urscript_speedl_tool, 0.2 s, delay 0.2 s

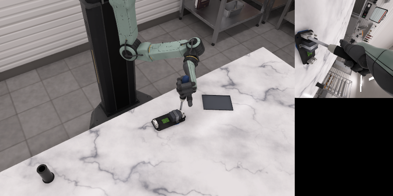R 109 820 705, -81 32 -49, 53 3 -85, 0, tips 80 114 95, 28 38 83, 6 37 70, -16 38 60. Camera 996, 0 76 65, 100 0 0

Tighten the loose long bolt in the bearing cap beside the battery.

speedl(in_tool([-0.008, -0.003, -0.004, 0.00, 0.00, 0.00]), a=5)
rq_move(255)
set_thumb([0.000, 0.000, 0.000])
set_index([0.000, 0.000, 0.000])
set_middle([0.000, 0.000, 0.000])
set_ring([0.000, 0.000, 0.000])
